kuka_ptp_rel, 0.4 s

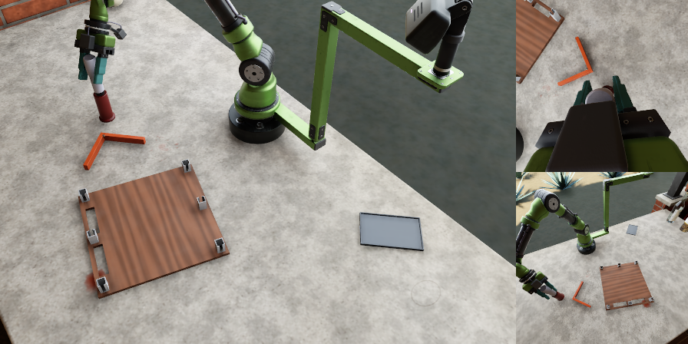R joints 48 26 -10 97 24 75 -131, 354 -299 159, 50 29 -82, 50 -87 0, 39. Camera 659 857 970, -41 -54 -74, -79 61 0

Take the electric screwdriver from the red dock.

PTP_REL {A1 -0.26, A2 -1.38, A3 -0.16, A4 -1.11, A5 -1.72, A6 2.11, A7 1.27}
GRIP(29.0)
